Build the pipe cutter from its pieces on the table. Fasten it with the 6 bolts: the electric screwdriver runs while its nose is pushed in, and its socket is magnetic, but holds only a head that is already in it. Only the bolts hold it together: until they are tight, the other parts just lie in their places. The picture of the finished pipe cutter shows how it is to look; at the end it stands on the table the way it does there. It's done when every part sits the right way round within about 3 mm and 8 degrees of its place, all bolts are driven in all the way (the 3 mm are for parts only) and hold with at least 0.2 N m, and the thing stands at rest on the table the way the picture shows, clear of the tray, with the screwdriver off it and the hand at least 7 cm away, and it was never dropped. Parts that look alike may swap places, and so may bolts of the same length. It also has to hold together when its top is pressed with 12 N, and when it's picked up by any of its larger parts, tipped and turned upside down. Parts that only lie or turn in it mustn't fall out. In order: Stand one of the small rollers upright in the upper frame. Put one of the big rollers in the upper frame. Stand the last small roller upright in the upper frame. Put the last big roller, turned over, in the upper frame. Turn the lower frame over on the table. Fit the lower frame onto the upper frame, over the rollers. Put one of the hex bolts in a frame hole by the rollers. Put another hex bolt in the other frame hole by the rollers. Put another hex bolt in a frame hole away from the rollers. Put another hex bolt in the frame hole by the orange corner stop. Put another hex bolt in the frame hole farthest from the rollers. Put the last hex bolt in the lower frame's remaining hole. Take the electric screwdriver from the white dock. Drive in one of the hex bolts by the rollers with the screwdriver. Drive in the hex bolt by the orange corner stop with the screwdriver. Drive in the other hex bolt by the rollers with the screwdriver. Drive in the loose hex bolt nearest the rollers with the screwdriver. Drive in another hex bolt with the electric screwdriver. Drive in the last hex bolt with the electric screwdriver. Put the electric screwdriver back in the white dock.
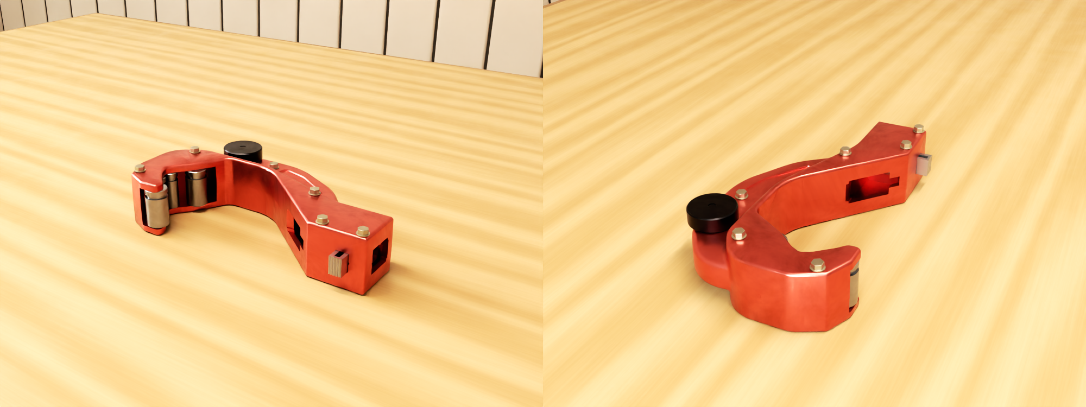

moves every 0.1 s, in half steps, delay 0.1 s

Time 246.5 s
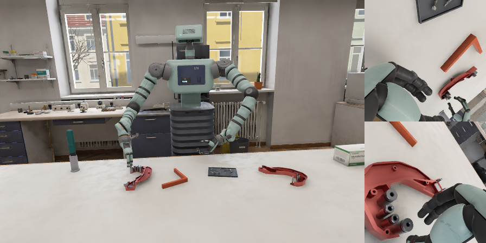C513 R424613514496600499536500407028t512519604i518560605m503560605e416553607 L522599538413466464531406513032t512483604i518438605m503439605e604533578

R468490487
R483494494
hold
hold
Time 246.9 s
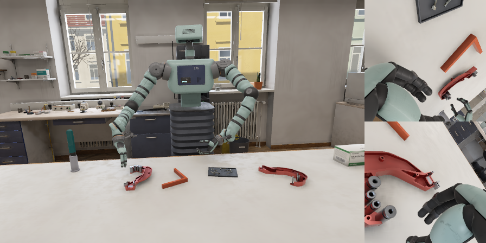C513 R419611512496600499536500407029t512519604i518560605m503560605e414550604 L522599538413466464531406513032t512483604i518438605m503439605e604533578

hold
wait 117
L502496502
Re504508500
L500496502
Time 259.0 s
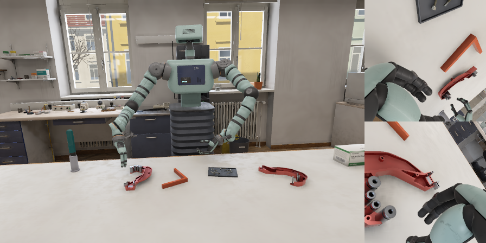C513 R419611512496600499536500407029t512519604i518560605m503560605e414550604 L522599538413466464531406513032t512483604i518438605m503439605e604533578

R502496502e494514503 Le510506497
Re490518503
Re488524503 L502496502e517512494
R500492502e486524504 Le519510492
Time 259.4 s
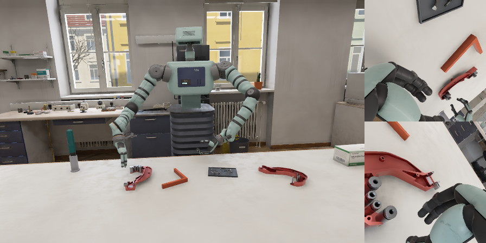C513 R419611512496600499536500407029t512519604i518560605m503560605e413554605 L522599538413466463531406513032t512483604i518438605m503439605e606534578

Re486526504 Le519512492
Re484530502 Le521516492
Re484530502 Le523518493
Re482532500 Le523520493
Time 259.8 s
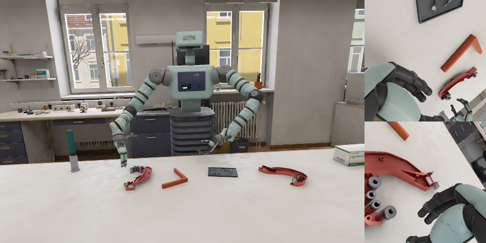C513 R419611512496600499536500407029t512519604i518560605m503561605e410559606 L522599538413466463531406513032t512483604i518438605m503439605e611537576

Re482532498 Le523520491
Re482532498 Le523522491
Re481530496 Le523522493
Re481530496 Le521524494
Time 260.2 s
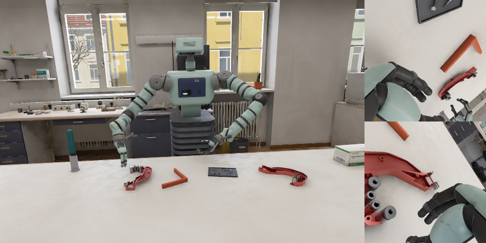C513 R419611512496600499536500407029t512519604i518560605m503561605e406566606 L522599538413467463531406513032t512483604i518438605m503439605e616541575

Re481528494 Le519522492
Re483528494 Le517522490
Re483524494 Le515518490
R500498502e485522494 Le513518491
